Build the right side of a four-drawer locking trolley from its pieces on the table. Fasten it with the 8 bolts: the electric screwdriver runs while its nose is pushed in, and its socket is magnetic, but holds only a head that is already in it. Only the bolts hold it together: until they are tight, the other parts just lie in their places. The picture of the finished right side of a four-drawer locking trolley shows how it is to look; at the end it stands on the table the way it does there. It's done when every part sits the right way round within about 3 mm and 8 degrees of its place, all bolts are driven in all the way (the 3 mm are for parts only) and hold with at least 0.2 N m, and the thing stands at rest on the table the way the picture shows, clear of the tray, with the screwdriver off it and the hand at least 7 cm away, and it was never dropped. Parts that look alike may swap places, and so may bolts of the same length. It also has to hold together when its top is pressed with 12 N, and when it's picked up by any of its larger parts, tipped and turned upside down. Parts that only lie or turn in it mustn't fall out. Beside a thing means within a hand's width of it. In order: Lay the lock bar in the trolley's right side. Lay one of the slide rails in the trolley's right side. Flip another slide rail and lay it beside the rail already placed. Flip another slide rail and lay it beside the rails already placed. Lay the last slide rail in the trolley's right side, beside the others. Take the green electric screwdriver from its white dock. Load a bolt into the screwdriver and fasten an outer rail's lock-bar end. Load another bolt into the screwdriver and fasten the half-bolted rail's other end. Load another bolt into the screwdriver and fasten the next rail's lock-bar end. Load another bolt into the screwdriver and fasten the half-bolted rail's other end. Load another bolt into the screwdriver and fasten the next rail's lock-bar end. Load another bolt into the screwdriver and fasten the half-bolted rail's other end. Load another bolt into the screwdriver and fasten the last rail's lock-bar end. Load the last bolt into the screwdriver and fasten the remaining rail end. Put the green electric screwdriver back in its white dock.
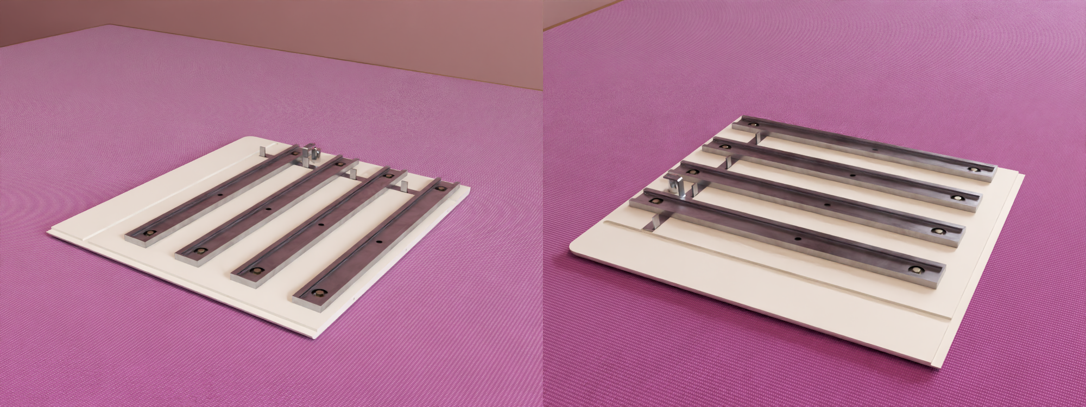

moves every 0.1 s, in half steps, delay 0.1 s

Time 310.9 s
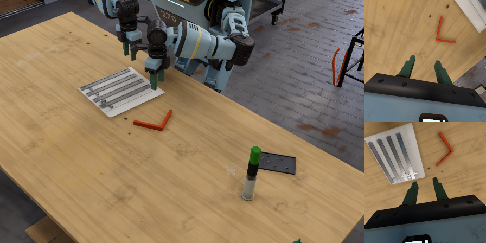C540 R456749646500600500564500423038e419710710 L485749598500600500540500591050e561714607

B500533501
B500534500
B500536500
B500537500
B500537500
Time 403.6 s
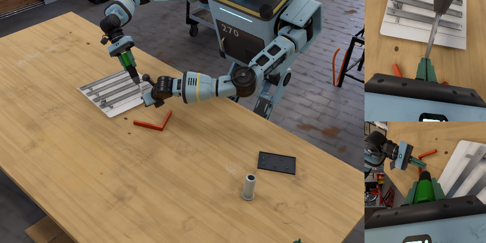C540 R451778671544568441420559508033e455736776 L470808646464579549580499560001e566753615

R511482483522516498500
R514480482524520497500
R516480483525522495500
R512486486523524492500
R506494492517528484500
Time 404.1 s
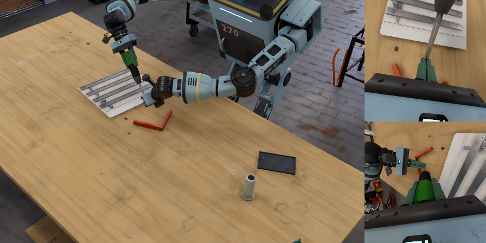C540 R454774668537579451425556534033e453733769 L470807646464579550580499560001e566753615

R503502499513530480500
R502502501513530480500
R502500501513530480500
R501498498513530480500
R503500499513530480500e498492499
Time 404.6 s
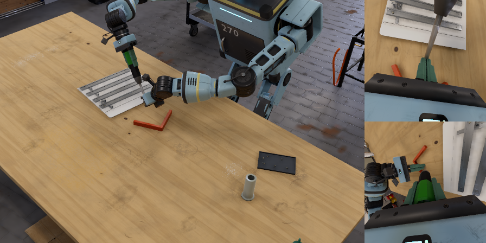C540 R454774667536579451448561560033e452733769 L470807647464579550580499559001e566753615

R503500499513530480500
R501500498512530482500
R501498498512530482500
R501500498513532480500
R500500500513532480500
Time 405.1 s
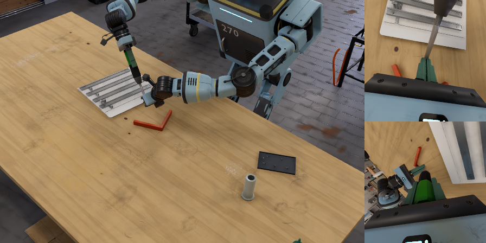C540 R455774667536579451479558579033e452731769 L470807646464579550580499560001e566753615

R500500500512530482500
R500498500511528483500
R501498498510524485500
R501500498507518490500
R501500498504512493500
